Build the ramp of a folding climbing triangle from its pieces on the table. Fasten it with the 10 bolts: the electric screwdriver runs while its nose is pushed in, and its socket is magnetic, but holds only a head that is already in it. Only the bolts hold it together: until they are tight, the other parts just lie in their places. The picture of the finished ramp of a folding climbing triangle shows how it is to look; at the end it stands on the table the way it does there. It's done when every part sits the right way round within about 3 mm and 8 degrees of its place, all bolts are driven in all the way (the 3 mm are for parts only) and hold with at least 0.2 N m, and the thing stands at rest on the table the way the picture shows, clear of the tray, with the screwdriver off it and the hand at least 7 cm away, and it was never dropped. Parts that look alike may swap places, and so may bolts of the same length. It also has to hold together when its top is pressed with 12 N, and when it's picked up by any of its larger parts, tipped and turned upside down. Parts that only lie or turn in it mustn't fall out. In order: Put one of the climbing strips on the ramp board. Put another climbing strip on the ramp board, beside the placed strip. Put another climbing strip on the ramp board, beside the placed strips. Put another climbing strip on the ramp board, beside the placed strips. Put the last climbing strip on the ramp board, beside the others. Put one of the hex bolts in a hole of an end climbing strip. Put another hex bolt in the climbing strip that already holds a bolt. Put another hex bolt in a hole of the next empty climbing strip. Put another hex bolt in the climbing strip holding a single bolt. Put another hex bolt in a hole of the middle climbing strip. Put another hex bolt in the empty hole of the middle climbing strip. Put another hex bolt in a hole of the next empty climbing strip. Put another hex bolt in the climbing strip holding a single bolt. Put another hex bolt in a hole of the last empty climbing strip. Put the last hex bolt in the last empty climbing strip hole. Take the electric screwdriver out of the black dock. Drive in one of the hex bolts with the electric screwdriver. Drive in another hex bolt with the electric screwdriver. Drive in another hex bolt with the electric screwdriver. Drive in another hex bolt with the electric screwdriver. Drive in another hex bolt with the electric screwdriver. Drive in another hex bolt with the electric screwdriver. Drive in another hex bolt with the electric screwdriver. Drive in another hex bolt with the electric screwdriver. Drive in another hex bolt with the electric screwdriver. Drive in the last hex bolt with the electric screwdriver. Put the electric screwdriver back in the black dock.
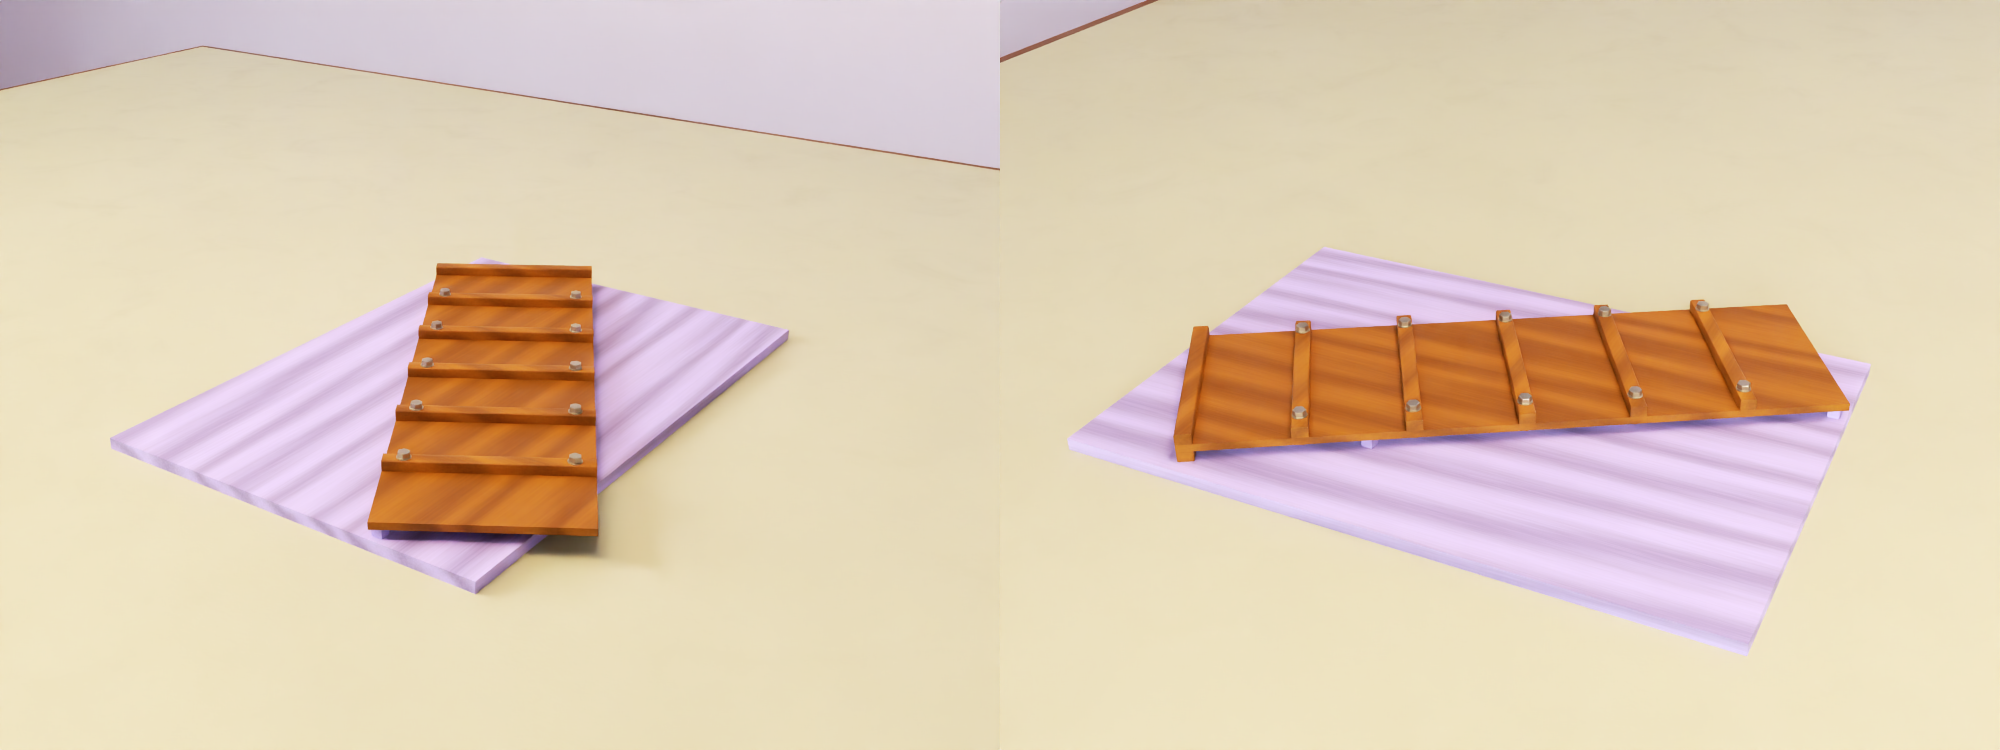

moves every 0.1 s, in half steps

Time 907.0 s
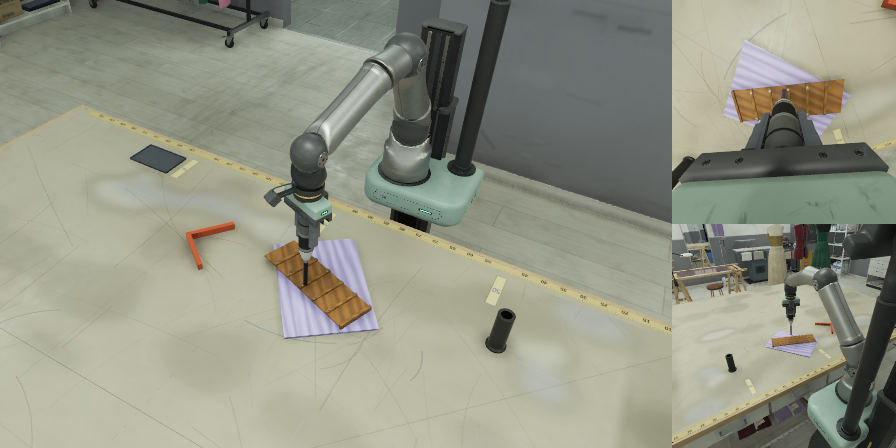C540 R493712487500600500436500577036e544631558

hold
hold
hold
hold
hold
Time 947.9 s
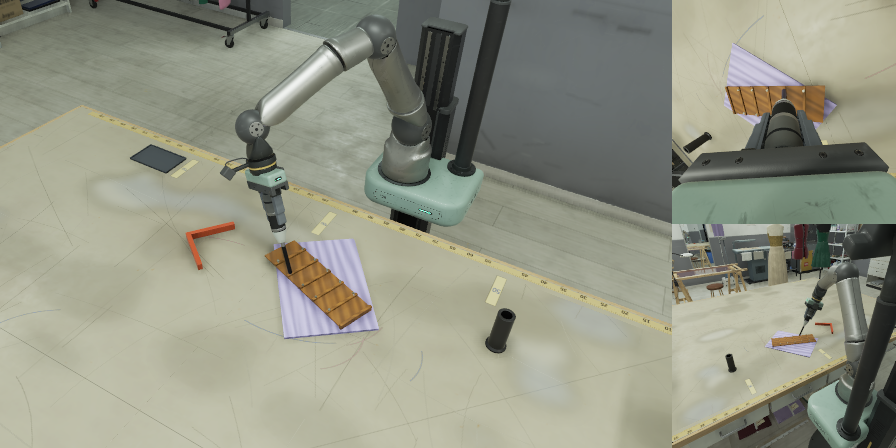C540 R474718509524593472440537571036e528628574

R500488500
R500482500502500500500
R498478502505500505500
R500480500511500511500
R507484495518500516500
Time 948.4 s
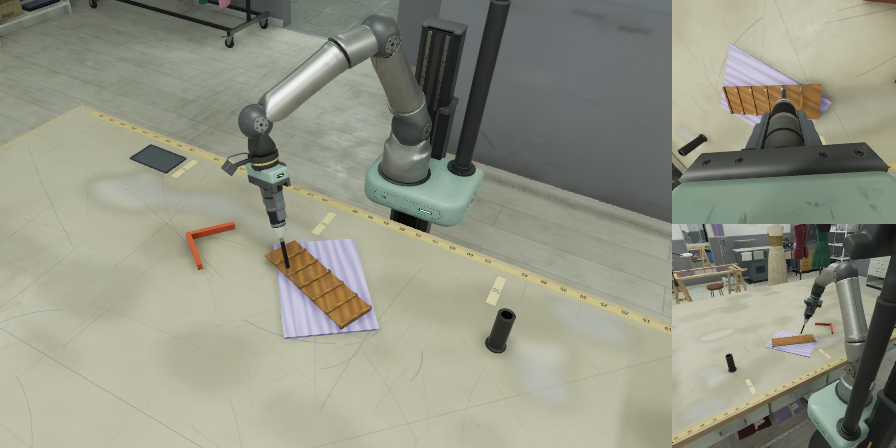C540 R474714509519596479438528574036e530627574

R509488491522500519500
R509492489524500521500
R507492491522500519500
R507498493520500517500
R502498496515500512500
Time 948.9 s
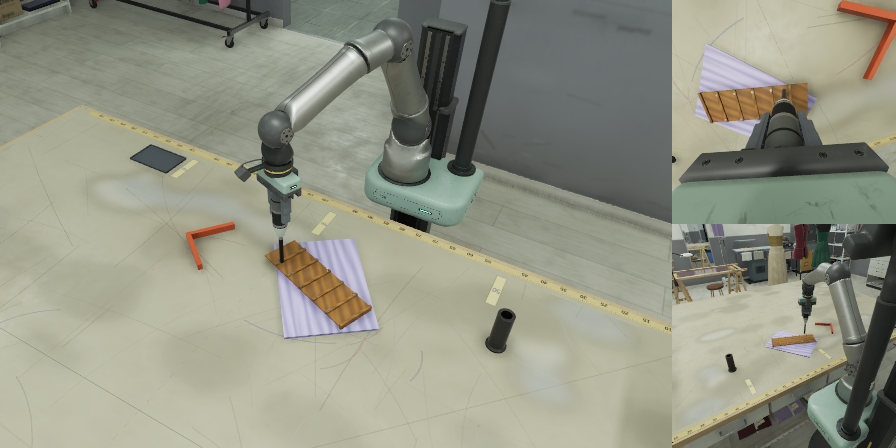C540 R476713507501600499436502577036e537627568

hold
R498498502500500502500
hold
hold
hold
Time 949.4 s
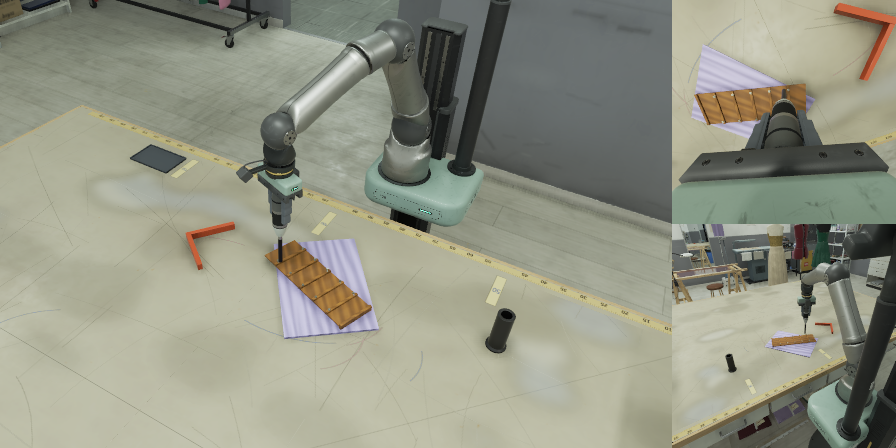C540 R476713507500600500436500577036e538627568

hold
hold
hold
hold
hold
